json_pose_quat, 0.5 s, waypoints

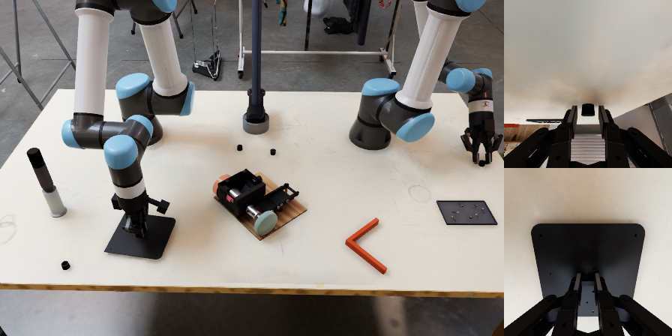R 546 -315 37, 0 0 -100, 99 -15 0, 17. L 195 772 25, 71 1 -71, 0 100 0, 32. Camera 1334 13 937, -76 -2 -65, -2 100 0
{"right": {"position": [0.546, -0.315, 0.037], "rotation": [0.001, -0.759, -0.651, 0.000], "gripper": 0.017}, "left": {"position": [0.195, 0.772, 0.025], "rotation": [0.383, -0.001, 0.924, 0.003], "gripper": 0.032}}

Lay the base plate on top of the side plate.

{"right": {"position": [0.542, -0.306, 0.081], "rotation": [-0.001, -0.759, -0.651, 0.000], "gripper": 0.000}, "left": {"position": [0.192, 0.772, 0.025], "rotation": [0.384, -0.002, 0.923, 0.002], "gripper": 0.000}}
